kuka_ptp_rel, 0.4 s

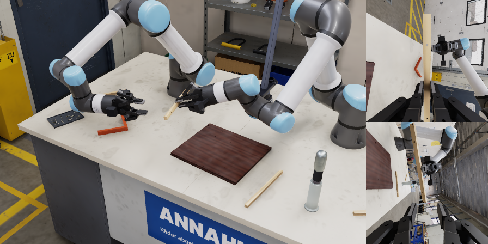R joints -19 38 81 17 31 -95, 608 -247 235, -20 97 11, 13 -9 99, 42. L joints 25 25 114 195 45 62, 505 -126 242, 22 -89 -40, 6 -39 92, 12. Camera 1658 630 1026, -71 -46 -54, -54 84 -2

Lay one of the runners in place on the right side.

R: PTP_REL {A1 -9.50, A2 -11.49, A3 10.73, A4 21.41, A5 7.36, A6 25.27}
L: PTP_REL {A1 4.21, A2 -4.19, A3 -2.49, A4 -23.30, A5 9.59, A6 -12.11}
L: GRIP(0.0)
